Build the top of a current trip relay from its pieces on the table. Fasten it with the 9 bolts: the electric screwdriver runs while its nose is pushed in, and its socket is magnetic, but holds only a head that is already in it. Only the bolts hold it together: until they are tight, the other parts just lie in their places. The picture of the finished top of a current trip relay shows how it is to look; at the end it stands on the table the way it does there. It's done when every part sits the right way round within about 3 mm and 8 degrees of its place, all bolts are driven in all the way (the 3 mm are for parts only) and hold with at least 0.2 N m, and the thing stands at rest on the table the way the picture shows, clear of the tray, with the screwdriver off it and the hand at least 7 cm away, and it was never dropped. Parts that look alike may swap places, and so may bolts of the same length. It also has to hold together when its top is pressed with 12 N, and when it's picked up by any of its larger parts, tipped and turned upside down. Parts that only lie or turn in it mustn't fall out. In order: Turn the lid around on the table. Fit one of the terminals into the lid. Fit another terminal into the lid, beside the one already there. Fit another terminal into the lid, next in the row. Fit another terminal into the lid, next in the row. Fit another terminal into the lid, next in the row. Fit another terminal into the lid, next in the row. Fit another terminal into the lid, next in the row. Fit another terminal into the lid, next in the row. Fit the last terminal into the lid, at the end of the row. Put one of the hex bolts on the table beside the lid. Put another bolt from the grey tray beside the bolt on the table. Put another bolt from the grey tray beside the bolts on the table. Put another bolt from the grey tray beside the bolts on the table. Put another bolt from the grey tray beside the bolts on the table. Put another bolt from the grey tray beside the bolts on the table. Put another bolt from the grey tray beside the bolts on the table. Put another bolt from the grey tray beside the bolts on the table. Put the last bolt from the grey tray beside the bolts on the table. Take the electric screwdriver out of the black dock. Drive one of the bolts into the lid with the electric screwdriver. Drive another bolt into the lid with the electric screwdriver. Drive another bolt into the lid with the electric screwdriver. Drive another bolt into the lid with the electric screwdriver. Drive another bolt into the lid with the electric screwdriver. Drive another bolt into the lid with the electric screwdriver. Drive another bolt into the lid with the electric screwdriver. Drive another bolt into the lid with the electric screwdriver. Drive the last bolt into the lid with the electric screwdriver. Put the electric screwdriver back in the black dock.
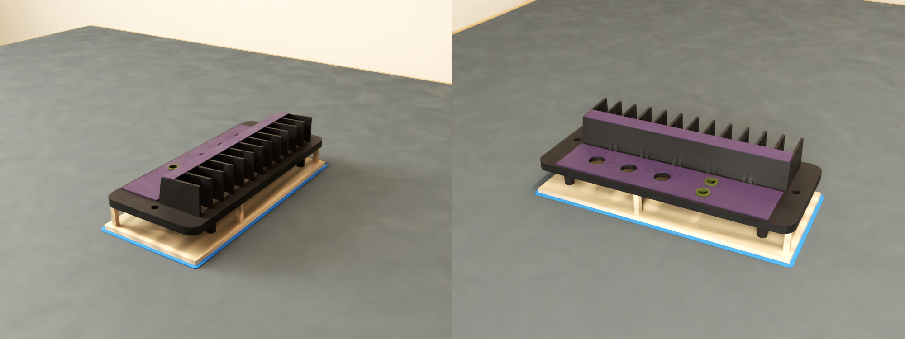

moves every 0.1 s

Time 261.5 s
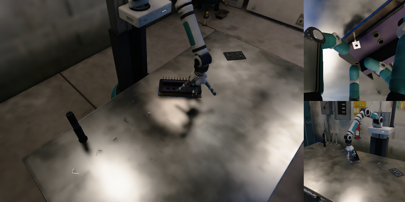C549 R566724467502599513513487598035t500474632i608465634m515520632r485520633l388463629e523594523

R505505500
hold
R501500500
hold
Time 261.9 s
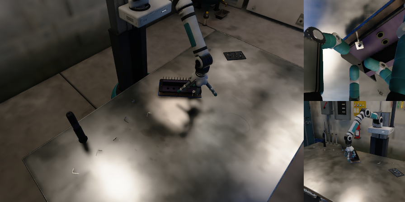C549 R568725467502599513514487598035t500474632i608465634m515520632r485520633l388463629e524596523

hold
hold
R499499501
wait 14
R498499501501499500500i505498495
R495500502503499499500t500503499i504498496m498499499r502498499l501500501
R491501504506498499500t500507496i502499498m496495497r504495496l504501504
